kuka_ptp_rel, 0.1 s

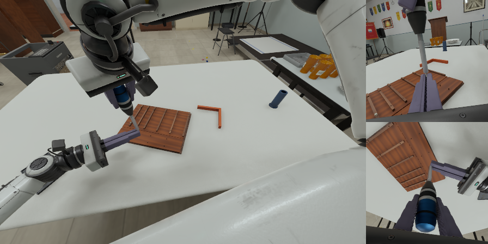R joints 121 15 -98 105 -90 71 -109, 471 46 255, 47 19 -86, -38 93 0, 37. L joints 27 52 -49 104 138 -35 92, 457 51 105, 26 -96 -13, -97 -26 1, 2. Torso joints 288. Base. Head -20 50. Camera 143 -26 492, 60 -22 -77, -34 -94 0

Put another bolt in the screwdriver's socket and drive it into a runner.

R: PTP_REL {A1 -1.05, A2 1.54, A3 0.63, A4 0.33, A5 0.40, A6 -1.40, A7 -5.16}
R: GRIP(27.4)
L: PTP_REL {A1 -0.04, A2 -0.01, A3 0.05, A4 -0.05, A5 0.06, A6 -0.06, A7 -0.06}
L: GRIP(0.0)
